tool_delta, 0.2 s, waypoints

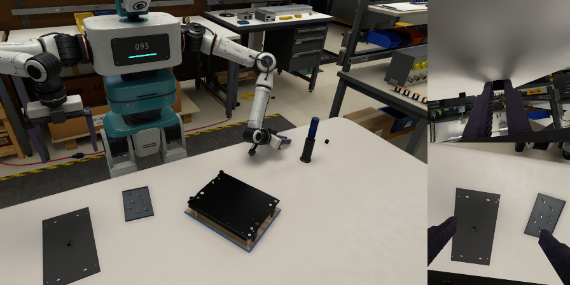R -413 521 696, -1 100 0, 89 0 45, 128. L 361 765 1146, 73 43 53, -59 0 81, 16. Base. Camera 782, 1 57 82, 100 -2 0

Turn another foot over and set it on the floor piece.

R500501499500500500500 L496501499500509500484 B501500500
